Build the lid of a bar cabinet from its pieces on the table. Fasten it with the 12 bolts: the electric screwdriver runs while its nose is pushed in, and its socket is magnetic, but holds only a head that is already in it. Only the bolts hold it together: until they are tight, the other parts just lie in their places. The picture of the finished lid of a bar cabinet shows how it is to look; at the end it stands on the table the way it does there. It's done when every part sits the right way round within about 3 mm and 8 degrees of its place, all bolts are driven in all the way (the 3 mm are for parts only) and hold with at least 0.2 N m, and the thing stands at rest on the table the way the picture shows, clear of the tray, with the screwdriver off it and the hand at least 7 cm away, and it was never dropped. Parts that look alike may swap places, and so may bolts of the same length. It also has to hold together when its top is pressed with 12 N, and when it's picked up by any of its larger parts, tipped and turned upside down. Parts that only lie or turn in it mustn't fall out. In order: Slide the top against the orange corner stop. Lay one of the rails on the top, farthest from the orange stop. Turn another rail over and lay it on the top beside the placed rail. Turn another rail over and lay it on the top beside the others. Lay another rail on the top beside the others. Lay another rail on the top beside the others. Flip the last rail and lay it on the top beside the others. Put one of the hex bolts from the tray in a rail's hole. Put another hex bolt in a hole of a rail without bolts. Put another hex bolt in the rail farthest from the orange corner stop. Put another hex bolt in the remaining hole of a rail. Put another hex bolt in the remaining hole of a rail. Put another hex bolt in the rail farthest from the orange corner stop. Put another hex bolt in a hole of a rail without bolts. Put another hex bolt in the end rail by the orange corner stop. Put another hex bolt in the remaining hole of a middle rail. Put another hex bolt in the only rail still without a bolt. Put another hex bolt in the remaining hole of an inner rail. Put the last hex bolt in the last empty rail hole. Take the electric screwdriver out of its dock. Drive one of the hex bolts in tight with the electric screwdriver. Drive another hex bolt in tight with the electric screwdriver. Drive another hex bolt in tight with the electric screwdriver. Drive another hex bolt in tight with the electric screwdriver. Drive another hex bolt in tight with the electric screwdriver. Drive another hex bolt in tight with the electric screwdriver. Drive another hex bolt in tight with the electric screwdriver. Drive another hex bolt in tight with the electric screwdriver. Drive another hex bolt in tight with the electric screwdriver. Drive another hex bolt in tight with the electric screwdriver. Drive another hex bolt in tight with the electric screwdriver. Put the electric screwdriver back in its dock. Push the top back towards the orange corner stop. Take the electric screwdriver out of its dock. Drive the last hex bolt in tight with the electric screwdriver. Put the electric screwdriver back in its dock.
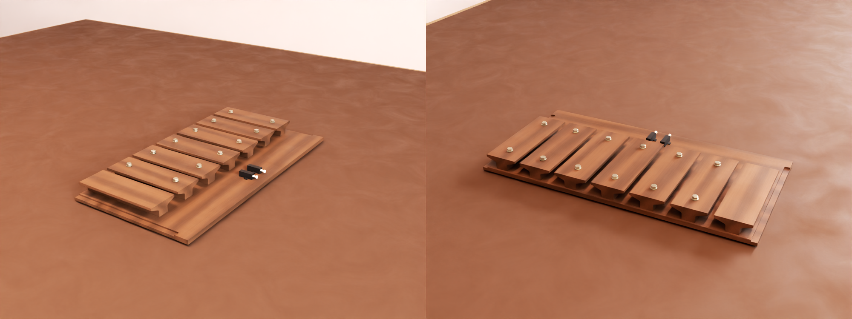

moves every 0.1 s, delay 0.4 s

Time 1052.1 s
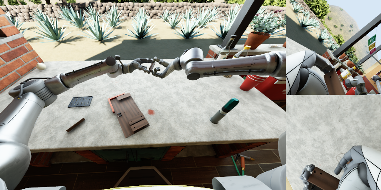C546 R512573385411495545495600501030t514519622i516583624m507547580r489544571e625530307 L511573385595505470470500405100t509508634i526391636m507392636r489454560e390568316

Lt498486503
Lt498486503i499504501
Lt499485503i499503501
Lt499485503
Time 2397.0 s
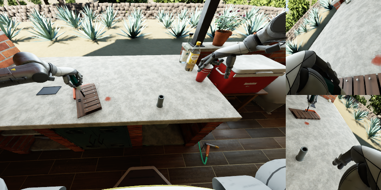C546 R587566356500600500421500562104t509490633i526612635m507612636r489543571e643509263 L391599371492599509451505413024t515470633i525434635m507427635r489435631e349533264

Lt492475492
Lt492475492
Lt492475492
Lt492475492
Lt492475492
Lt492475492
Lt492475492
Lt492475492
Lt492475492
Lt492475492
Lt492475492
Lt492475492r500501499
Lt492475492
Lt492475492r500504498
L500502499t492475492
L499503500t492475492r500503499
L499504500t492475492
L499504500t492475492
L500504499t492475492
L500505499t492475492
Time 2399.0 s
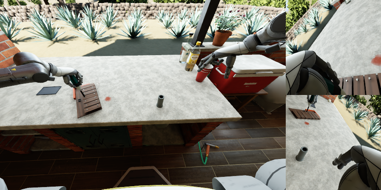C546 R587566356500600500421500562104t509490633i526612635m507612636r489543571e643509263 L391599371492599509451504413024t515471634i525434635m507428635r489437630e349533265

Lt492475492
L499505499t492475492
L499506499t492475492
Lt492475492
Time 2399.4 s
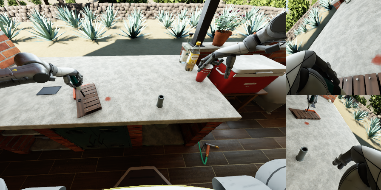C546 R587566356500600500421500562104t509490633i526612635m507612636r489543571e643509263 L391600371492599509451504413024t515471634i525434635m507428635r488437631e349534265

L499506499t492475492
Lt492475492
Lt492475492
L500506499t492475492
Lt492475492
L499506499t492475492
L499506499t492475492m500517493
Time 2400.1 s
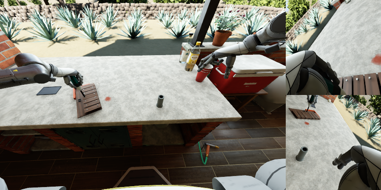C546 R587566356500600500421500562104t509490633i526612635m507612636r489543571e643509263 L391600372492599510451505413024t515470633i525434635m507428635r488437631e349534265

Lt492475492
Lt492475492
Lt492475492m499516493
Lt492475492
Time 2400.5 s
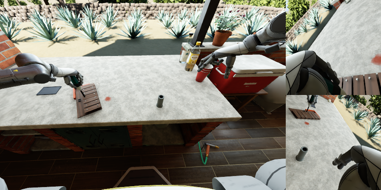C546 R587566356500600500421500562104t509490633i526612635m507612636r489543571e643509263 L391600372492599510451505413024t515470633i525434635m507427635r488437631e349534266

Lt492475492
Lt492475492
Lt492475492
Lt492475492
Lt492475492
Lt492475492
L499507498t492475492
Lt492475492
Lt492475492
Lt492475492
Lt492475492m498517493
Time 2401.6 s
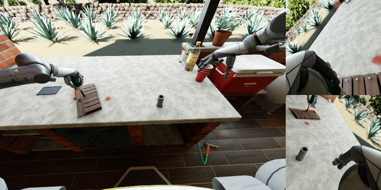C546 R587566356500600500421500562104t509490633i526612635m507612636r489543571e643509263 L391600372492599510451505413024t515471633i525434635m508427635r488437631e349534266

L499508499499500499500t492475492
Lt492475492
Lt492475492
Lt492475492
Lt492475492
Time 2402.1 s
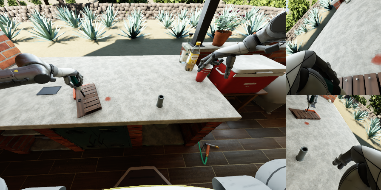C546 R587566356500600500421500562104t509490633i526612635m507612636r489543571e643509263 L391600372492599510451505413024t515471633i525434635m507428635r488437631e349534265

L499509499500500499500t492475492
Lt492475492
Lt492475492
Lt492475492
Lt492475492
Lt492475492
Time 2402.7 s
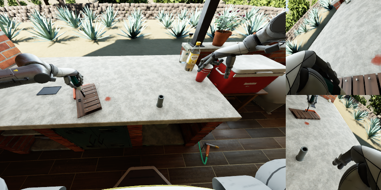C546 R587566356500600500421500562104t509490633i526612635m507612636r489543571e642509264 L391600372493599510451505413024t515470633i525434635m506428635r488437631e349534266

Lt492475492
L499510499499500499500t492475492
Lt492475492
Lt503473491i498512495m500511497
Lt503473491
Lt503473491
Lt502474492
Lt502474492
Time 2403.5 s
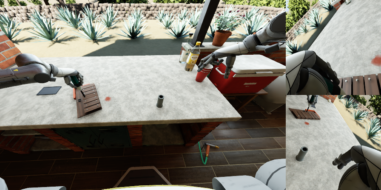C546 R587566356500600500421500562104t509490633i526612635m507612636r489543571e642509264 L391600372494599509451505413024t515470633i525434635m506428635r488437631e349534266

Lt502474492
Lt502474492
Lt502474492
Lt502474492
Lt502474491
Lt502474491
Lt502474492
Lt502474492
Lt502474492
Lt502474492
Lt502474492
Lt502474491
Lt502474491
Lt502474492
